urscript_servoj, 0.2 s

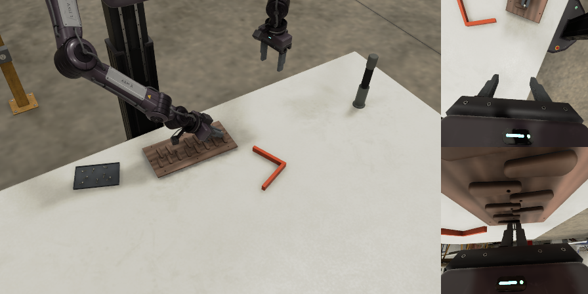R joints 52 13 -115 65 -7 10 50, 405 112 37, 3 73 -68, -100 4 -1, 6. L joints 103 71 -122 115 -70 -5 52, 389 329 253, 0 -1 -100, -98 -17 0, 68. Torso joints 883. Base. Camera 1350 -430 1148, -59 34 -74, 50 86 0
servoj([0.9103, 0.2330, -2.0078, 1.1299, -0.1190, 0.1710, 0.8740]) # right
rq_move(241) # right
servoj([1.7926, 1.2423, -2.1323, 2.0105, -1.2200, -0.0863, 0.9073]) # left
rq_move(97) # left
set_torso([0.883])
set_base([0.000, 0.000, 0.0000])

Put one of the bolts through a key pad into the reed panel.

servoj([0.9072, 0.2304, -2.0079, 1.1238, -0.1177, 0.1714, 0.8727]) # right
rq_move(255) # right
set_base([0.000, 0.000, 0.0002])
